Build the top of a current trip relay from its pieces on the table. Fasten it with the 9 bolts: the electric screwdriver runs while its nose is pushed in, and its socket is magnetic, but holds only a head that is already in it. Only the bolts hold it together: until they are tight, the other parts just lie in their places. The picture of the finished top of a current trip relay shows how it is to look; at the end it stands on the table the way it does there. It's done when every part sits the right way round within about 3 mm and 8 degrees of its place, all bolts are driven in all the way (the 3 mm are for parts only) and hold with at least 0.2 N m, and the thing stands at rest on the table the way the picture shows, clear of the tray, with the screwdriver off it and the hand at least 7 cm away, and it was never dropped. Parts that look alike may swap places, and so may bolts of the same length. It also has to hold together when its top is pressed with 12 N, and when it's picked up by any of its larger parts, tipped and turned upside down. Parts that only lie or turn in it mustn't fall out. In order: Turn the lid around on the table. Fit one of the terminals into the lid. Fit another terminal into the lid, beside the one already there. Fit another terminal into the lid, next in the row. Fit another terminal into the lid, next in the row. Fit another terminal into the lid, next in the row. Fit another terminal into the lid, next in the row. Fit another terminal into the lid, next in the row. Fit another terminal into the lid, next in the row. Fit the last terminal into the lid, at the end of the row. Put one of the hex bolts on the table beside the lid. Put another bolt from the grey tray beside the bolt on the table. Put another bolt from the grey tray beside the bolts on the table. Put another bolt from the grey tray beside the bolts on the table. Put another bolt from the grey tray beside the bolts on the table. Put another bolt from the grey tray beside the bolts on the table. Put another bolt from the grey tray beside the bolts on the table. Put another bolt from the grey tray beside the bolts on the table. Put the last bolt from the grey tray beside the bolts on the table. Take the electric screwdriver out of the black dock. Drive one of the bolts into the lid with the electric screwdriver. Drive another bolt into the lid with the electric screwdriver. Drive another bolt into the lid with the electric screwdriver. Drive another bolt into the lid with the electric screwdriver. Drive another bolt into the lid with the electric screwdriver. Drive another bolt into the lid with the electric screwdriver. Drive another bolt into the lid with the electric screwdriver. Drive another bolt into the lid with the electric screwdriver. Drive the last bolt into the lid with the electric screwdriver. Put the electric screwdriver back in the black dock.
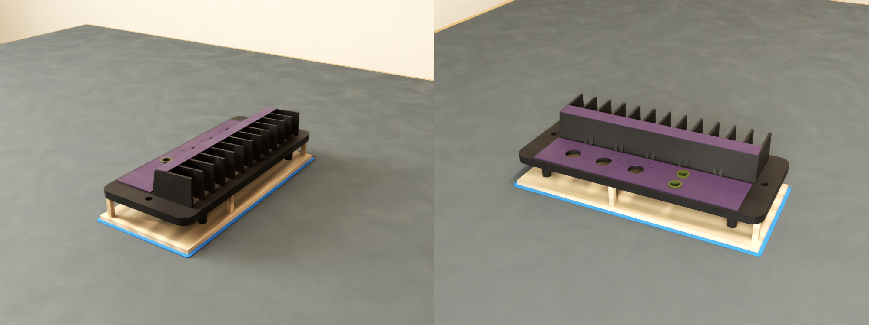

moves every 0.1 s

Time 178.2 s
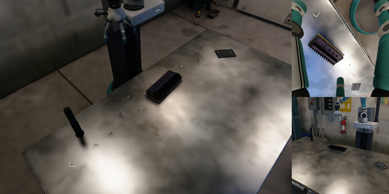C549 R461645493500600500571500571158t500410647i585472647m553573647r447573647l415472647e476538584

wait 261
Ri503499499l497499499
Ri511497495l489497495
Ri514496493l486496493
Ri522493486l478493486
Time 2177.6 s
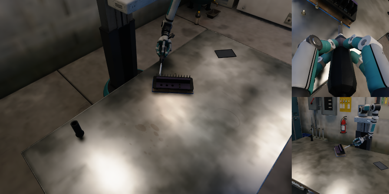C549 R529720542486544411408527528027t500480646i520494646m513518646r487518647l480494646e555592598

R498483501510500498500t501515492r528477476
R499488500506500498500t501515492
Rt501515492m479474478
R499497501500501500500t501514492l525505484
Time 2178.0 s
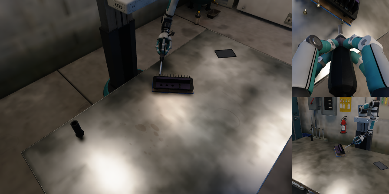C549 R529716542487553416409526531027t500480646i520494646m513519646r487518647l480494646e553582594

Rt501514492i473519479
R499499500t501514492
Rt501515492
Rt501515492i472519478m479473476
Rt501515492m479472476r528476475
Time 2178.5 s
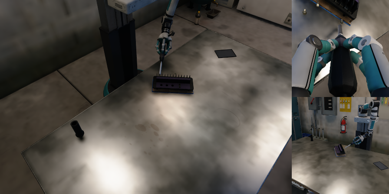C549 R529716542486553416409526532027t500480646i520494646m513519646r487518647l480494646e553582594

Rt501515492m479473477
Rt501515492r528477475
Rt501515492
Rt501515492
Rt501515492
Rt501515492
Rt501515492
Rt501515492
Rt501515492
Rt501515492
Rt501515492
Rt501515492i472519477
Rt501515492
Rt501515492
Rt501515492
Rt501515492
Rt501515492
Rt501515492
Rt501515492
Rt501515492
Rt501515492
Rt501515492
Rt501515492
Rt501515492
Rt501515492
Rt501515492
Rt501515492
Rt501515492
Rt501515492
Rt501515492
Rt501515492
Rt501515492
Rt501515492
Rt501515492
Rt501515492
Rt501515492
R497498500500499500500t501515492
R492497498500495500500t501515492
R486497495500492500500t501515492r528477476
R480497492500488500500t501515492
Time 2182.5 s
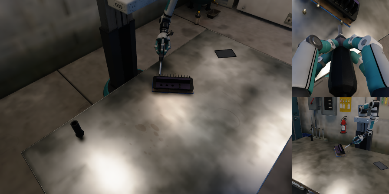C549 R527715541491553416407526526027t500480646i520494646m513519646r487518647l480494646e553583593

R479498491500487500500t501515492
R482499492500489500500t501515492m479473476
R488500494500493500500t501515492
R494501496t501515492
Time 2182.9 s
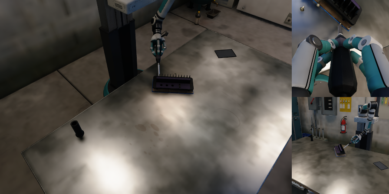C549 R521716538503553416404525512027t500480646i520494646m513519646r487518647l480494646e553587586

R497501498t501515492
Rt501515492
Rt501515492
Rt501515492
Rt501515492
Rt501515492
Rt501515492
Rt501515492
Rt501515492
R498499500t501515492
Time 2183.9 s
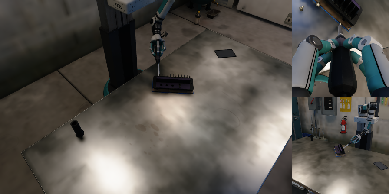C549 R520716537505553416404525511027t500480646i520494646m513519646r487518647l480494646e553588585

Rt501515492
R498499499t501515492
Rt501515492
Rt501515492
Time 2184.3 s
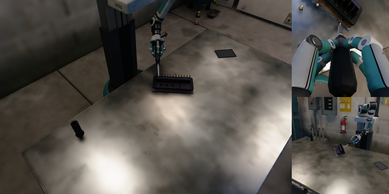C549 R520716537505553416404525511027t500480646i520494646m513519646r487518647l480494646e553588584

Rt501515492
Rt501515492
Rt501515492
Rt501515492l524505485
Rt501515492
R499500500t501515492
R499500499t501515492
R499500498t501515492
Rt501515492
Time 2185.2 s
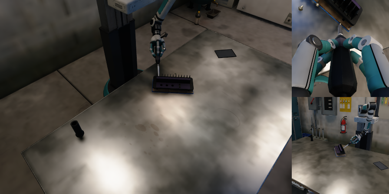C549 R520717536504553416404525511027t500480646i520494646m513519646r487518647l480494646e553589584

R499500499t501515492i471519476
R499500499t501515492
R499500498t501515492
R499500498t501515492
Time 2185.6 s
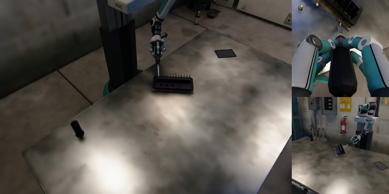C549 R520717536504553416404525511027t500480646i520494646m513519646r487518647l480494646e553589583

R499500498t502515492
Rt502515492
R499500498t502515492
Rt502515492
Rt502515492
Rt502515492
Rt502515492
Rt502515492
Rt502515492
Rt502515492
Rt502515492
Rt502515492
Rt502515492
Rt502515492
Rt502515492
Rt502515492
Rt502515492
Rt502515492
Rt502515492
Rt502515492
Rt502515492
Rt502515492
Rt502515492
Rt502515492
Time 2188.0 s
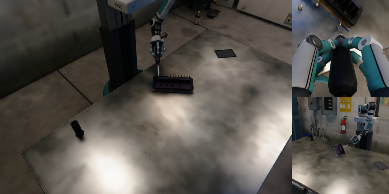C549 R520717536505553416404525511027t500480646i520494646m513519646r487518647l480494646e553589583

Rt502515492
Rt502515492
Rt502515492
Rt502515492
Rt502515492
Rt502515492
Rt502515492
Rt502515492
Rt502515492
Rt502515492
Rt502515492
Rt502515492
Rt502515492l524504485
Rt502515492
Rt502515492
Rt502515492m479472476
Rt502515492i471519475
Rt502515492
Rt502515492
Rt502515492
Rt502515492
Rt502515492
Rt502515492
Rt502515492
Rt502515492
Rt502515492
Rt502515492
Rt502515492
Rt502515492
Rt502515492
R498500499500500500500t502515492l524505485
R498499500t502515492
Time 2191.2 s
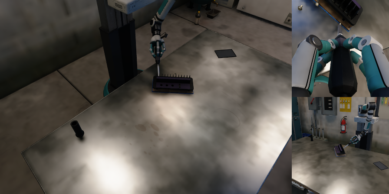C549 R519717536505554416404525511027t500480646i520494646m513519646r487518647l480494646e553589583

R498499501t502515492
R498500502t502515492
Rt502515492
R498500502t502515492
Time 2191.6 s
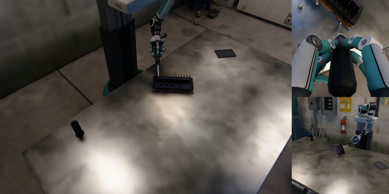C549 R519718536505554416404525511027t500480646i520494646m513519646r486518647l480494646e553590583

Rt502515492
Rt502515492
Rt502515492
Rt502515492
Rt502515492
Rt502515492
Rt502515492
Rt502515492
Rt502515492
Rt502515492
Rt502515492
Rt502515492
Rt502515492
Rt502515492
Rt502515492
Rt502515492
Rt502515492
Rt502515492
Rt502515492
Rt502515492
Rt502515492
Rt502515492
Rt502515492
Rt502515492
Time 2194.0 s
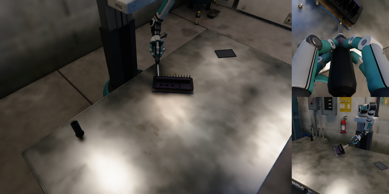C549 R519718537505553416404525511027t500480646i520494646m513519646r486518647l480494646e554590584

Rt502515492
Rt502515492
Rt502515492i471519476
Rt502515492
Rt502515492
Rt502515492
Rt502515492
Rt502515492
Rt502515492
Rt502515492
Rt502515492
Rt502515492
Rt502515492
Rt502515492
Rt502515492
Rt502515492
Rt502515492
Rt502515492
Rt502515492
Rt502515492
Rt502515492
Rt502515492
R499498499t502515492
Rt502515492
R499499498t502515492
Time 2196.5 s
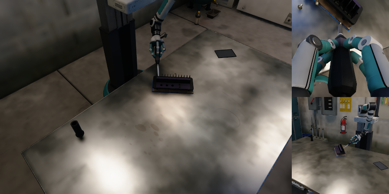C549 R519718536504553416404525511027t500480646i520494646m513519646r486518647l480494646e553590584

R499499498t502515492
R499499498t502515492
R499500498t502515492
R499501498499500500500t502515492
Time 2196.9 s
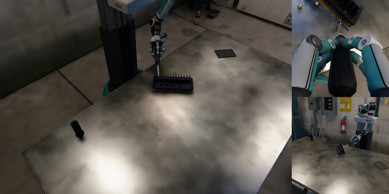C549 R519718536504553416404525511027t500480646i520494646m513519646r486518647l480494646e553590583

R499502498498500500500t502515492
R499503499498500500500t502515492
R500503499498500500500t502515492
R500502499t502515492
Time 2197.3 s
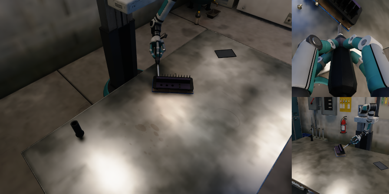C549 R519719536504551414404525510027t500480646i520494646m513519646r486518647l480494646e554592584

Rt502515492
Rt502515492
Rt502515492
Rt502515492
Rt502515492
Rt502515492
Rt502515492
Rt502515492
Rt502515492
Rt502515492
Rt502515492
Rt502515492
Rt502515492
Rt502515492
Rt502515492l524505486
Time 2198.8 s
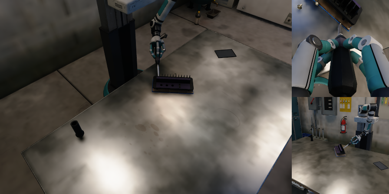C549 R519719536504551414404525510027t500480646i520494646m513519646r486518647l480494646e554593585

Rt502515492
Rt502515492
Rt502515492
Rt502515492
Rt502515492
Rt502515492
Rt502515492
Rt502515492
Rt502515492
Rt502515492
Rt502515492
Rt502515492
Rt502515492
Rt502515492
Rt502515492
Rt502515492
Rt502515492
Rt502515492
Rt502515492
Rt502515492
Rt502515492
Rt502515492
Rt502515492
Rt502515492
Rt502515492
Rt502515492
Rt502515492
Rt502515492
Rt502515492
Rt502515492
Rt502515492
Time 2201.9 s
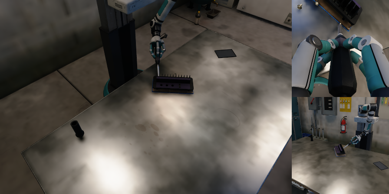C549 R519719536504551414404525510027t500481646i520494646m513519646r486518647l480494646e554593585

R499500498499500499500t502515492
R499500499498500499500t502515492
R499499498498500500500t502515492
R500497497t502515492
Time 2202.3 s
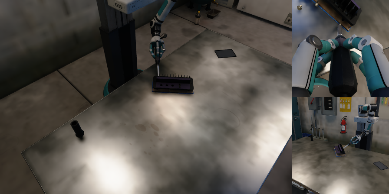C549 R519719536505550413404526510027t500480646i520494646m513519646r486518647l480494646e554594586

R500497496t502515492
R499498496t502515492
Rt502515492
Rt502515492
R499499498t502515492
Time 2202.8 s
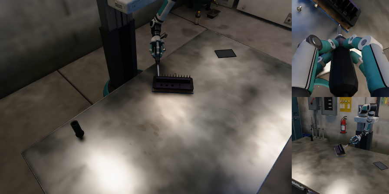C549 R519718536505550413404526510027t500480646i520494646m513519646r487518647l480494646e554593585

Rt502515492
Rt502515492
Rt502515492
Rt502515492
Rt502515492
Rt502515492
Rt502515492
Rt502515492
Rt502515492
Rt502515492
Rt502515492
Rt502515492l523505486
Rt502515492
Rt502515492
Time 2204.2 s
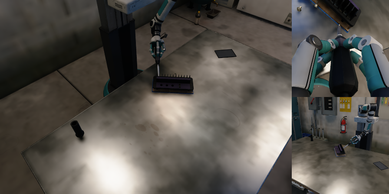C549 R519718536505550413404526510027t500480646i520494646m513519646r487518647l480494646e554593585

Rt502515492
Rt502515492
Rt502515492
Rt502515492m479472475
Rt502515492
Rt502515492
Rt502515492
Rt502515492
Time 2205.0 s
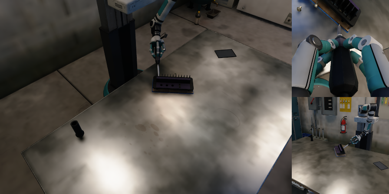C549 R519718536505550413404526510027t500480646i520494646m513519646r487518647l480494646e554593585

Rt502515492
Rt502515492
Rt502515492
Rt502515492
Rt502515492
Rt502515492
Rt502515492
Rt502515492
Rt502515492
Rt502515492
Rt502515492
Rt502515492
Rt502515492
Rt502515492
Rt502515492
Rt502515492
Rt502515492
Rt502515492
Rt502515492
Rt502515492
Rt502515492l523504486
Rt502515492
R498499498t502515492
R498498498t502515492
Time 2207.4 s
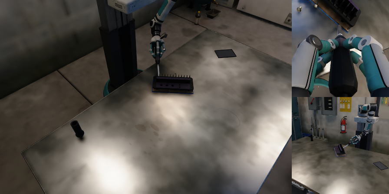C549 R519718536505550413404526509027t500480646i520494646m513519646r486518647l480494646e554593585

Rt502515492
R499498498t502515492
Rt502515492
Rt502515492
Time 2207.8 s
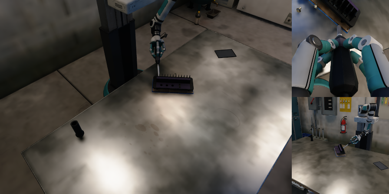C549 R519717536505550413404526509027t500480646i520494646m513519646r487518647l480494645e554592584

R499499499t502515492m479471475
Rt502515492
Rt502515492
R499499499t502515492i471520475
Rt502515492
Rt502515492
Rt502515492
Rt502515492
Rt502515492
Rt502515492
Rt502515492
Rt502515492
Rt502515492
Rt502515492
Rt502515492
Rt502515492
Rt502515492
Rt502515492
Rt502515492
Rt502515492l523504487
Rt502515492
Rt502515492
Rt502515492
Rt502515492
Rt502515492
Rt502515492
Rt502515492
Rt502515492
Rt502515492
Rt502515492
Rt502515492
Rt502515492
Rt502515492
Rt502515492
Rt502515492
Rt502515492
Rt502515492
Rt502515492
Rt502515492
Rt502515492
Rt502515492
Rt502515492
Rt502515492
Rt502515492
Rt502515492
Rt502515492i470519475
Rt502515492
R499498498t502515492
Rt502515492
R499498498t502515492
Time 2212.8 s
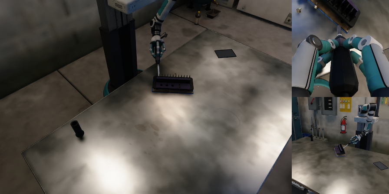C549 R520717535505550413404526510027t500480646i520494646m513519646r487518647l480494646e554592584

Rt502515492
Rt502515492
Rt502515492
Rt502515492l522504487
Rt502515492
Rt502515492
Rt502515492
Rt502515492
Rt502515492
Rt502515492
Rt502515492
Rt502515492
Rt502515492
Rt502515492
Rt502515492
Rt502515492
Rt502515492
Rt502515492
Rt502515492
Rt502515492
Rt502515492
Rt502515492
Rt502515492
Rt502515492
Rt502515492
Rt502515492
Rt502515492
Rt502515492
Rt502515492m478472475l522504488
Rt502515492
Rt502515492
Rt502515492
Rt502515492
Rt502515492
Rt502515492
Rt502515492
Rt502515492
Rt502515492
Rt502515492
Rt502515492
Rt502515492
Rt502515492
Rt502515492
Rt502515492
Rt502515492
Rt502515492
R499499499t502515492
R499500501t502515492
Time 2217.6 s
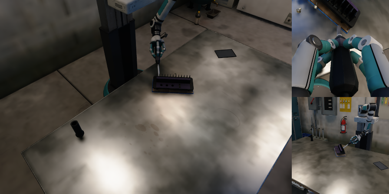C549 R520717535505550413404526510027t500480646i520494646m513519646r486518647l480494646e554591584

R499500502t502515492
R499499503t502515492
R498497505t502515492
R498496506500500500500t502515492
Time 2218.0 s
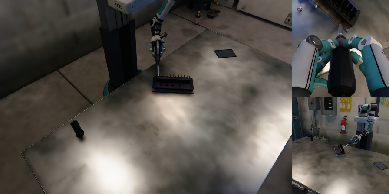C549 R520717537505550413404526510027t500480646i520494646m512519646r486518647l480494646e554592587

R499495506501500500500t502515492
R499494507502500500500t502515492m479472475
R498495509502500500500t502515492
R498497510t502515492i471519475
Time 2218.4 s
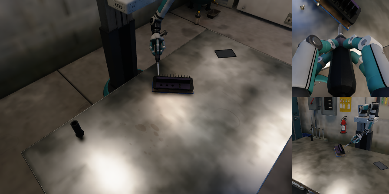C549 R519715540505552415404525510027t500480646i520494646m512519646r486518647l480494646e554589591

R499498509t502515492
R500499507t502515492
R499499504t502515492
R499499502t502515492
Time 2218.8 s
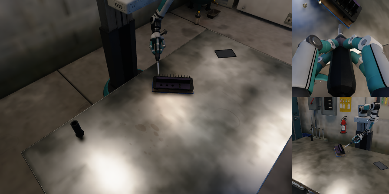C549 R519715543505552415404525510027t500480646i520494646m512519646r486518647l480494646e554589596

Rt502515492
Rt502515492
Rt502515492
Rt502515492
Rt502515492m479471475
Rt502515492
Rt502515492
Rt502515492
Rt502515492
Rt502515492
Rt502515492l523504487
Rt502515492
Rt502515492
Rt502515492
Rt502515492
Rt502515492
Rt502515492
Rt502515492
Rt502515492
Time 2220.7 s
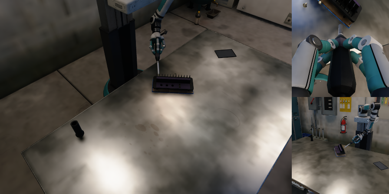C549 R519715543505552415404525510027t500480646i520494646m512519646r486518647l480494646e554589596

Rt502515492
Rt502515492i471519476
Rt502515492l523505487
Rt502515492
Rt502515492
Rt502515492
Rt502515492
Rt502515492m480472476
Rt502515492
Rt502515492
Rt502515492
Rt502515492
Rt502515492
Rt502515492
Rt502515492
Rt502515492
Rt502515492
Rt502515492
Rt502515492l523505486
Rt502515492
Rt502515492
Rt502515492
Rt502515492
Rt502515492
Rt502515492
Rt502515492
Rt502515492
Rt502515492
Rt502515492
Rt502515492
Rt502515492
Rt502515492
Rt502515492
Rt502515492
Rt502515492
Rt502515492
Rt502515492
Rt502515492
Rt502515492
Rt502515492
Rt502515492
Rt502515492
Rt502515492
Rt502515492l524505486
Rt502515492
Rt502515492
Rt502515492
Rt502515492
Rt502515492
Rt502515492
Rt502515492
Rt502515492
Rt502515492
Rt502515492
Rt502515492
Rt502515492
Rt502515492
Rt502515492
Rt502515492
Rt502515492
Rt502515492
Rt502515492
Rt502515492
Rt502515492
Rt502515492l524505485
Rt502515492
R499495500t502515492
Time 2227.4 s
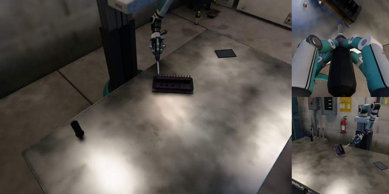C549 R519715543505552415404525510027t500480646i520494646m513519646r486518647l480494646e554589596

R500492500t502515492
R502489499t502515492
R506486497501502498500t502515492
R514480490506510492500t502515492
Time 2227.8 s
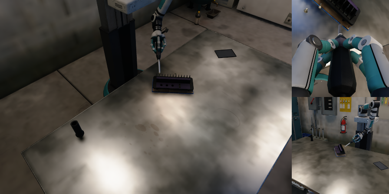C549 R521711542504552415404526511027t500480646i520494646m513519646r486518647l480494646e553583595

R521474484511518486500t502515492
R524472480513521483500t502515492
R523473479513521483500t502515492
R522475478513521483500t502515492
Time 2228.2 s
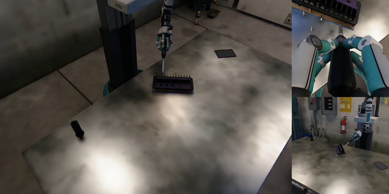C549 R531702535494567426419541543027t500480646i520494646m513519646r486518647l480494646e540558580

R521476476513522483500t502515492
R519477474514522482500t502515492
R517478474514521482500t502515492
R513479474512520484500t502515492
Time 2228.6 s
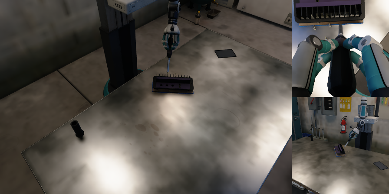C549 R540692524493584447454544577027t500480646i520494646m513519646r486518647l480494646e522542570

R511482474511519485500t502515492
R508486476510516487500t502515492
R505490480507511490500t502515492
R501493486504507494500t502515492
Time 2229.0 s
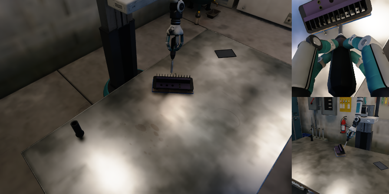C549 R544688516497591459477539589027t500480646i520494646m513519646r487518647l480494646e512537565

R499496491t502515492
R499499496t502515492
Rt502515492
Rt502515492
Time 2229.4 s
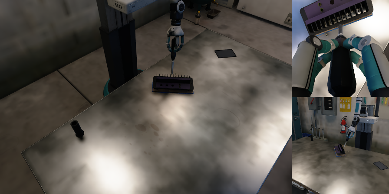C549 R544688513498592460480539590027t500480646i520494646m513519646r487518647l480494646e511537564

R498498500t502515492
Rt502515492
Rt502515492
Rt502515492
Rt502515492
Rt502515492
Rt502515492
Rt502515492
Rt502515492
Rt502515492
Rt502515492
Rt502515492
Rt502515492
Rt502515492r528477475
Rt502515492
Rt502515492
Rt502515492
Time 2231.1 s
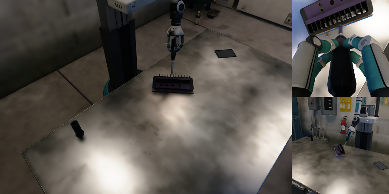C549 R544687513498592460480539590027t500480646i520494646m513519646r487518647l480494646e511537564

Rt502515492
Rt502515492
Rt502515492l525504485
Rt502515492
Rt502515492
Rt502515492
Rt502515492
Rt502515492
Rt502515492
Rt502515492
Rt502515492
Rt502515492
Rt502515492
Rt502515492
Rt502515492
Rt502515492
Rt502515492
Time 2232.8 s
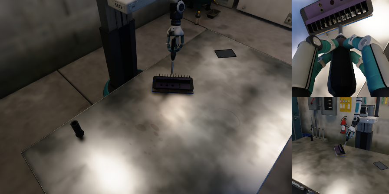C549 R544687513498592460480539590027t500480646i520494646m513519646r487518647l480494646e511537564

Rt502515492
Rt502515492
Rt502515492l525505485
Rt502515492
Rt502515492
Rt502515492
Rt502515492
Rt502515492
Rt502515492
Rt502515492
Rt502515492
Rt502515492
Rt502515492
Rt502515492
Rt502515492
Rt502515492
Rt502515492
Rt502515492
Rt502515492
Rt502515492
Rt502515492
Rt502515492
Rt502515492
Rt502515492
Rt502515492
Rt502515492
Rt502515492
Rt502515492
Rt502515492
Rt502515492l525505484
Rt502515492
Rt502515492
Rt502515492
Rt502515492
Rt502515492
Rt502515492
Rt502515492
Rt502515492
Rt502515492
Rt502515492
Rt502515492
Rt502515492
Rt502515492
Rt502515492
Rt502515492
Rt502515492
Rt502515492
Rt502515492
Rt502515492
Rt502515492
Rt502515492
Rt502515492
Rt502515492
Rt502515492
Rt502515492
Rt502515492i472519477
Rt502515492
Rt502515492
Rt502515492m479473476
Rt502515492
R498500498t502515492
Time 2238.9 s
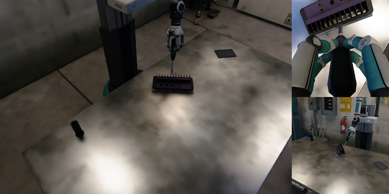C549 R544687513498592460480539590027t500480646i520494646m513519646r487518647l480494646e511537564

R498502495t502515492r529476475
R497504491t502515492
R497504489t502515492
R497504491t502515492
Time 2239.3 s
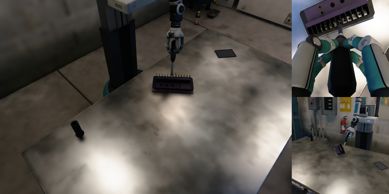C549 R543690510498592460480539590027t500480646i520494646m513519646r487518647l480494646e512539561

R499503493t502515492
R499503496t502515492
R499504498t502515492
R498504499t502515492
